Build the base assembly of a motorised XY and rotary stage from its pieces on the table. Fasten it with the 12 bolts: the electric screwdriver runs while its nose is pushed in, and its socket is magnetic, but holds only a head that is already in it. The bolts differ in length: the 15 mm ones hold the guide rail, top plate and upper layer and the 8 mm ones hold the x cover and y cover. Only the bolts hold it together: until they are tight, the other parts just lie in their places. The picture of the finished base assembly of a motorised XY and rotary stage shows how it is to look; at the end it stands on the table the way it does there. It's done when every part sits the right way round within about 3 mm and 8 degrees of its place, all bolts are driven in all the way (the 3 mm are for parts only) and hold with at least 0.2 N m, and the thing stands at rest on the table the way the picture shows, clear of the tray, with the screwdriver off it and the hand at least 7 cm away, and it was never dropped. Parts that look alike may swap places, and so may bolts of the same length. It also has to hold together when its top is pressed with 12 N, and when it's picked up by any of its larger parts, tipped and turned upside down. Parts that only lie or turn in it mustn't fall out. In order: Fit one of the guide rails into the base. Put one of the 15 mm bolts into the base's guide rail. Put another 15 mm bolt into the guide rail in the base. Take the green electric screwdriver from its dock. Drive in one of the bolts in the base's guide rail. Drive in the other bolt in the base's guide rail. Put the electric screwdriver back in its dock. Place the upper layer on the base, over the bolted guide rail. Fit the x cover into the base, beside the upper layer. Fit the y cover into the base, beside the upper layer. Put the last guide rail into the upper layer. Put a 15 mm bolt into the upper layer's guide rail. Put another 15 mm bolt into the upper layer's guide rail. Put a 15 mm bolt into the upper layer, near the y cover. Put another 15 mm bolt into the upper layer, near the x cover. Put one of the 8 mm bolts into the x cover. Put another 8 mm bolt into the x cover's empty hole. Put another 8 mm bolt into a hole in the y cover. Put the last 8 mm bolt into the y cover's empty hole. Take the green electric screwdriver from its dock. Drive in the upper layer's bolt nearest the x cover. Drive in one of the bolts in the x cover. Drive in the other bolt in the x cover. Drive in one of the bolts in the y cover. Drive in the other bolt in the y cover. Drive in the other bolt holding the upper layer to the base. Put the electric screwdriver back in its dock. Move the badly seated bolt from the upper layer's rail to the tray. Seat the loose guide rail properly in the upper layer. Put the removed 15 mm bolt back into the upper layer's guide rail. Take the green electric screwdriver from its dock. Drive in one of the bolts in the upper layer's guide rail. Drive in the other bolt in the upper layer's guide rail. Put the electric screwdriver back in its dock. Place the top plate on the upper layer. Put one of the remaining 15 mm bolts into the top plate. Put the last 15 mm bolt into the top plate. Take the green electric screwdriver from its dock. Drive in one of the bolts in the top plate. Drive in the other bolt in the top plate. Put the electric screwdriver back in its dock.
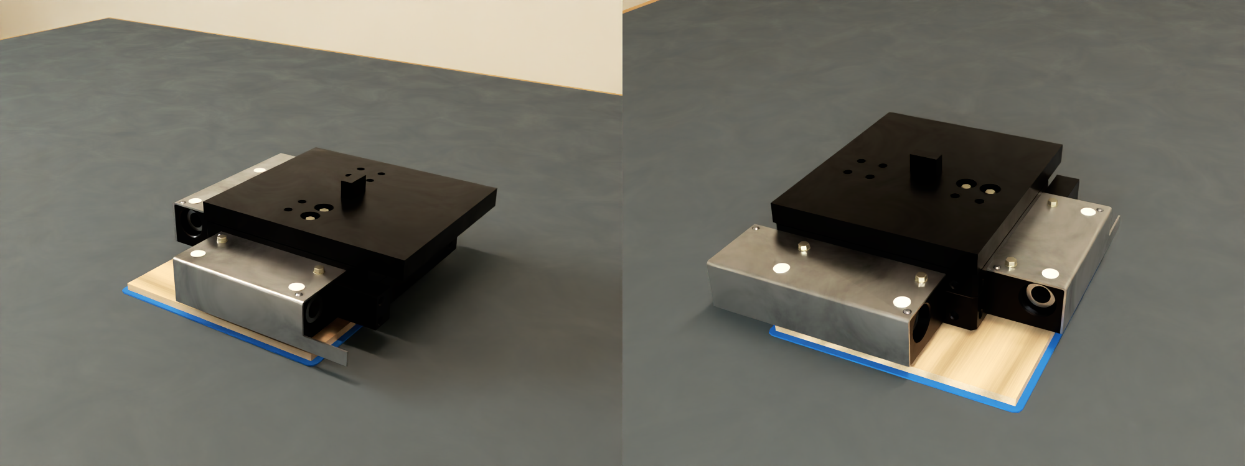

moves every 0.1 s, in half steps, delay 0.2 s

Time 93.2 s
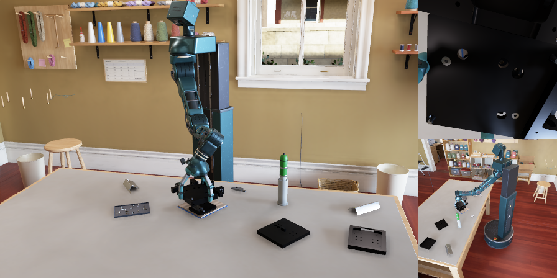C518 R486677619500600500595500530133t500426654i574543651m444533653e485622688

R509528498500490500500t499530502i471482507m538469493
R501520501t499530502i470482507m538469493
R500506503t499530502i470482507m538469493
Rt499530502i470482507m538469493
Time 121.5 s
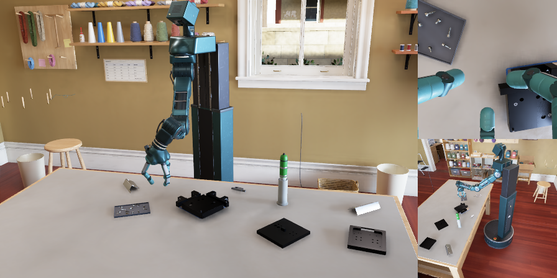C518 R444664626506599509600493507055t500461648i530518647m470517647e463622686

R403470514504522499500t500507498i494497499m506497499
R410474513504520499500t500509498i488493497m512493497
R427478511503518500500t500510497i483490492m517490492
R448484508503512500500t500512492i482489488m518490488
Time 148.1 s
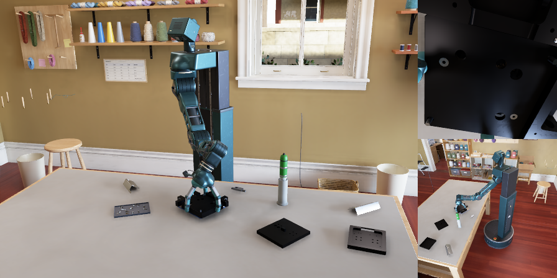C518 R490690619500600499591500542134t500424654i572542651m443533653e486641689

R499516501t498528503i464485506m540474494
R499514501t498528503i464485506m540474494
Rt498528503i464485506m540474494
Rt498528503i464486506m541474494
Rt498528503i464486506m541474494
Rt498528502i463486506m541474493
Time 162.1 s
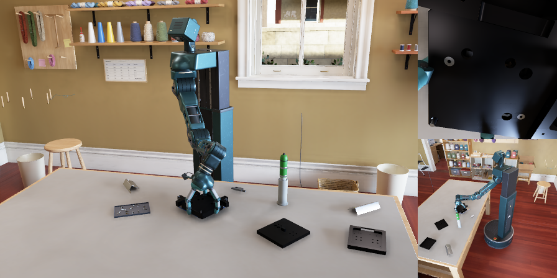C518 R490692617503600501590497544124t500434654i576544649m450529653e486639687

Rm534478492
Rm534478492
Rm534478491
Rm534478491
R492492494501502501500m534478491
Rm534478492
Rm534478491
Rm534478491
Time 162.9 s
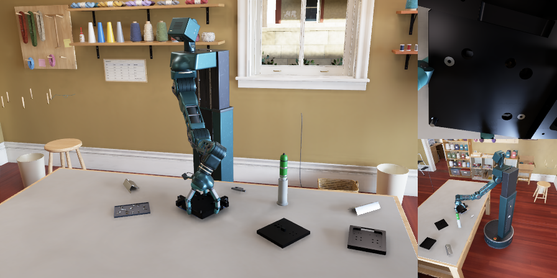C518 R490691617502600502590497543124t500434654i576544649m450529653e486638687

Rm534478491
Rm534478491
Rm534478491
R492496494m534478491
R492500494m534478491
R492506494m534478492
R492512494m534478492
R492516494m534478492
R492518494m534478492
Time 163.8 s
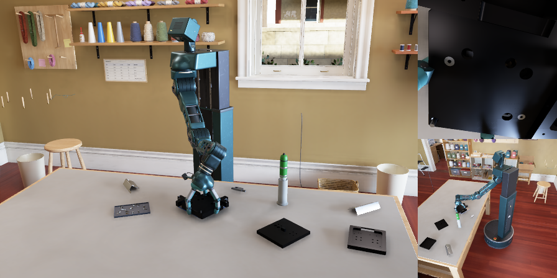C518 R490692617502600501590497543124t500434654i576544649m450529653e486638686

Rm534478492
hold
hold
hold
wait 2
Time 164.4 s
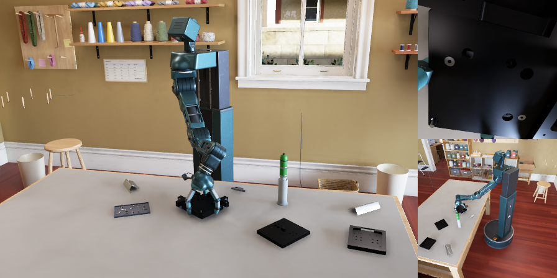C518 R490692616503600500590497543124t500434654i577544649m450529653e486638686

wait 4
R490522495t500519500i467481509m525485497
R490520495t500505500i491495504m508496500
Rt500499500i500500501m499500500
R492518497t500498500i499500500
Rt500498500i497499501m499501500
Rt500497501i496498502
Rt500489500i500500499m493504500
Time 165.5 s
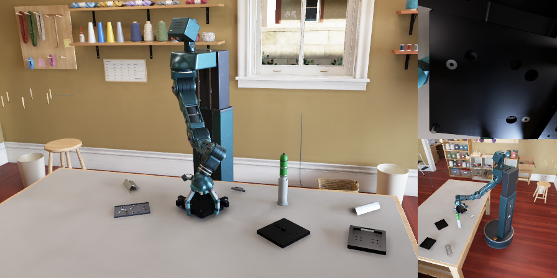C518 R490693616503600500590498543132t500434653i584548645m448530652e486638686

Rt500481499i507504495m481511500
Rt500472493i513507491m475515497
Rt500475490i513508490m481511495
Rt500483490i506504495
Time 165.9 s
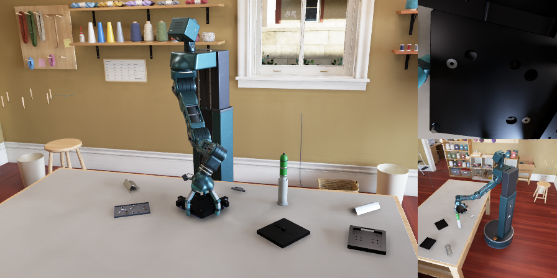C518 R490693616501600500590499543144t500427655i585549643m440535653e486638686

Rt500493495i500500499
R501500501t500504502i499500500m498501499
Rt500507505
Ri502501499
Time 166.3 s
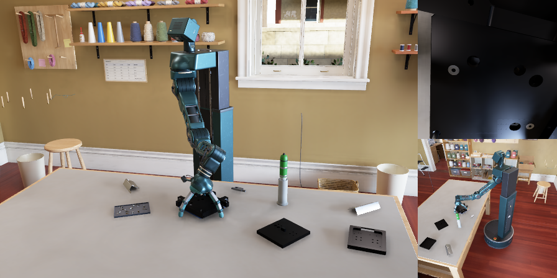C518 R489694616502600502590498543148t500401644i594554637m422545648e486638686

Rt500503502
hold
Rt500502500i499500500
Rt500503500i498499501
Ri496498502
Rt500502501i497498502
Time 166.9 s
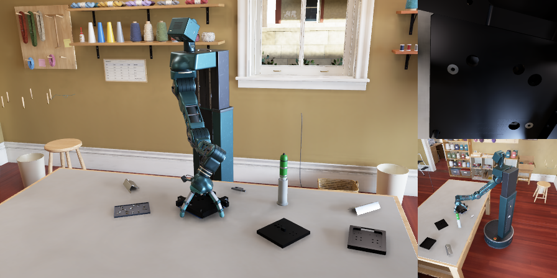C518 R489694616502600502590498543148t500408648i593554638m421546648e486637686

hold
Ri498499501
hold
Ri497499501
Ri498499501
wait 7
Rt500502501
hold
hold
Rt500502501
hold
hold
hold
Rt500502500
Rt500501500
hold
hold
hold
hold
Ri500500501
hold
hold
Ri498499501
hold
hold
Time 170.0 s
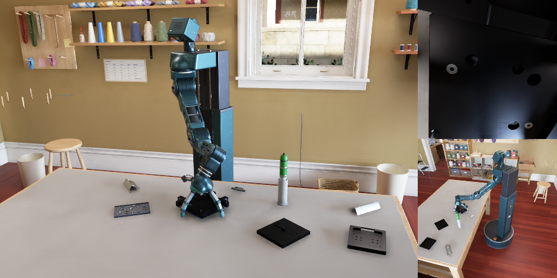C518 R489694616502600502590498543148t500409648i591552639m421546648e486637686

Ri498499501
Ri498499501
Ri498499501
Ri498499501
hold
hold
hold
hold
hold
hold
hold
hold
hold
hold
hold
hold
hold
hold
hold
Ri499500501
hold
hold
hold
hold
hold
hold
hold
Ri497499501
hold
hold
Ri499499501
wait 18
R499492499
R499474499
R499452499503500500500t500500501
R500434500t500499500
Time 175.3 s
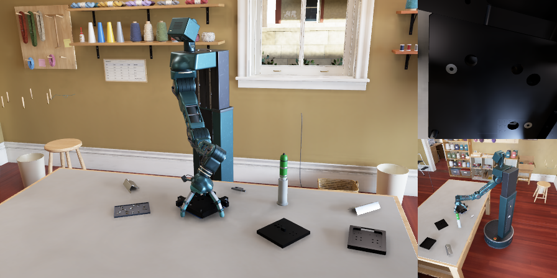C518 R489694616502600502590498543148t500410648i590552640m421546648e486637686

R500434500
R500446500
R500466500i498499502
Ri497498503
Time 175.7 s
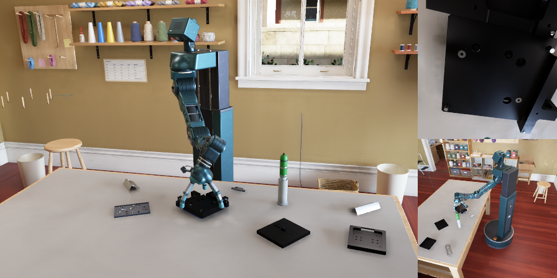C518 R489682616502600503591497542148t500409649i589551641m421546648e486635684

R500496500i496498503
Ri496498503
Ri496498503
Ri496498503
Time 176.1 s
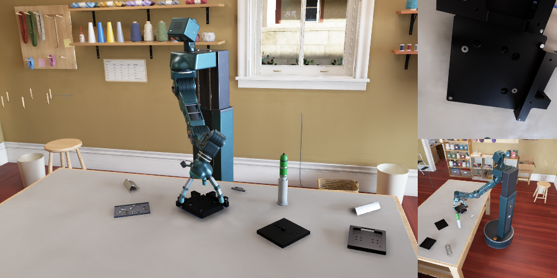C518 R489678616502600503591497542148t500409649i586550643m421546648e486634684

Ri496498503m501499501
Rt500502502i495497504m503498502
Rt500505503i493496504m505497503
Rt500506503i493496504m505497503
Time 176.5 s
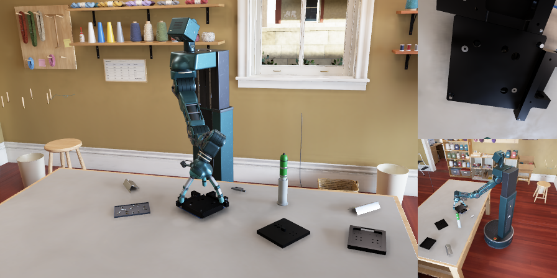C518 R489678616502600503591497542148t500409649i582547647m421546648e486634683

Ri495497503
Rm502499502
Rt500501501
hold
